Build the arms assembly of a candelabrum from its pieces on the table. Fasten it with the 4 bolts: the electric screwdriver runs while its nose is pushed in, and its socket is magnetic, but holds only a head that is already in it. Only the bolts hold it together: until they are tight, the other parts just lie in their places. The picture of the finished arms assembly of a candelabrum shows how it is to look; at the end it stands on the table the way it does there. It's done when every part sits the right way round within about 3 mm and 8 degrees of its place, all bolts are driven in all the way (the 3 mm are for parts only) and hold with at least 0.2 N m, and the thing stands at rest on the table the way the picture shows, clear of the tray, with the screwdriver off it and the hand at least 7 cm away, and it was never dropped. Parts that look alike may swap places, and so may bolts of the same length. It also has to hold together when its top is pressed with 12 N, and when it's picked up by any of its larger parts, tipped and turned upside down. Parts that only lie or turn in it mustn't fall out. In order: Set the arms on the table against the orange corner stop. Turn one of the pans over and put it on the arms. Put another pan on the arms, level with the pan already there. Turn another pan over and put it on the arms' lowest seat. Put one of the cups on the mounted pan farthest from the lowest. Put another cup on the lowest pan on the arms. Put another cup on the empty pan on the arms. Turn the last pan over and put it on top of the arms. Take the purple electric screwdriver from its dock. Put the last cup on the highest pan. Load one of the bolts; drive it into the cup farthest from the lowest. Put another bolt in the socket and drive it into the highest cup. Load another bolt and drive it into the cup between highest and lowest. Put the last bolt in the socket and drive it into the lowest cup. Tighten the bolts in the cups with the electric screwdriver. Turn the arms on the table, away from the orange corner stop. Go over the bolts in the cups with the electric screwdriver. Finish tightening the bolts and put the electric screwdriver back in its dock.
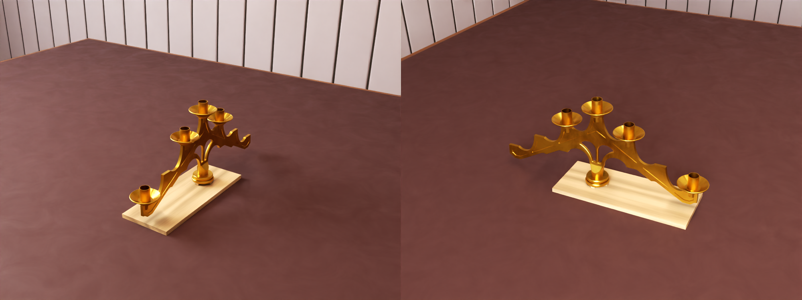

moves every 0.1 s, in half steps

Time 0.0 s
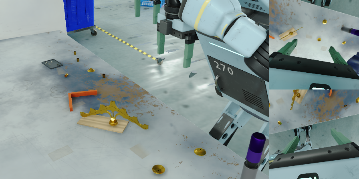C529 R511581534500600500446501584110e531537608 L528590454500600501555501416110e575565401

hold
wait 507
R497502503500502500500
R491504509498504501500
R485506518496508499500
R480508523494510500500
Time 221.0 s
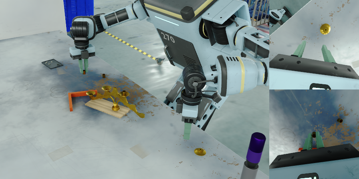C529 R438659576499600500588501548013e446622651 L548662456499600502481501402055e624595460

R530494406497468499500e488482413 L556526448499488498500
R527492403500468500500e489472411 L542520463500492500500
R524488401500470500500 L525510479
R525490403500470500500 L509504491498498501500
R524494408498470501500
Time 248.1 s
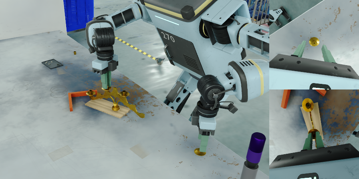C529 R470649520500600499555501584013e457609595 L557666448499600501488501401055e631591463

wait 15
R500500500500500500514
R500500500500500500509
hold
R500500500
hold
hold
hold
hold
hold
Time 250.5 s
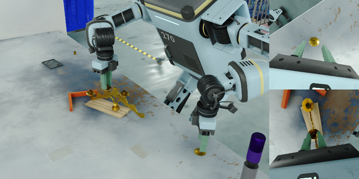C529 R470649520500600499555501584022e457609595 L557666448499600501488501401055e631591463

Re509520495
hold
hold
hold
hold
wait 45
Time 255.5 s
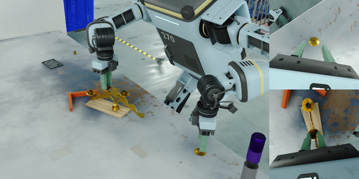C529 R470649520500600499555501584022e458612595 L557666448499600501488501401055e631591463

L500504500
L500510500
L497520499
L497528499499500498500
L499532498
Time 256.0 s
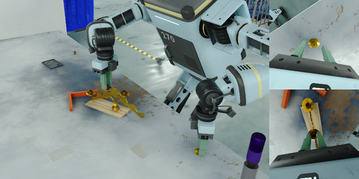C529 R470649520500600499555501584022e458612595 L557670448499600501488501401055e629593462

L499528498
L500520500
L500516500
L500514500
L500516500
R499502498 L500518500
hold
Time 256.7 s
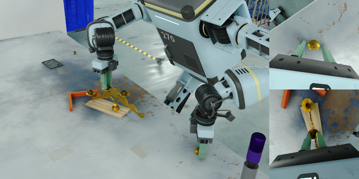C529 R470649521500600499555501584022e458612595 L557674448499600500488500401055e628594462

L500518500500500500460
L500518500500500500460
L500518500500500500460
L500518500500500500490
L500518500500500500490
L500518500500500500490
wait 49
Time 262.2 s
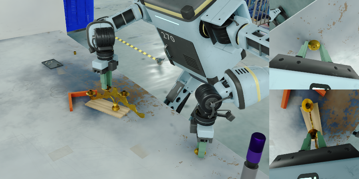C529 R470649521500600499555501584022e458612595 L557674448499600500488500401040e628594462

R499496498 L499516498
R499488498e497484499 L499510498
R500470500497502497533e485470507 L500496500
R504448505487506492500e473462526 L497478503503500501500
R514428516473508484500 L489456516506498504500
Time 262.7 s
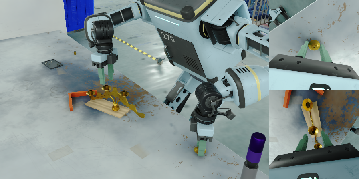C529 R470642521503600495557503582045e454607597 L557673448499600501488501401040e629593462

R521414525459512472500 L477444533511494507500
R524414534449516460500 L464442550520490510500
R522408541442518454500e472552611 L451438563527486512500
R522402546439518449500 L446436571530486515500
R522398547440516446500 L444438578532486515500
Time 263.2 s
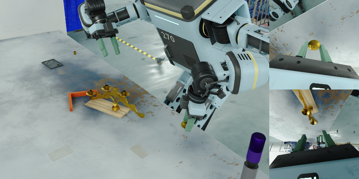C529 R476614532536574443573515566055e446616622 L544654464486597522498522402040e628592462

R522396546442514446500 L444440580532486515500
R518396542444510445500 L444438578534486514500
R515396544446508444500 L444436578536486513500
R513402544448506446500 L444434578534486514500
R509420539458504455500 L444434580534486512500
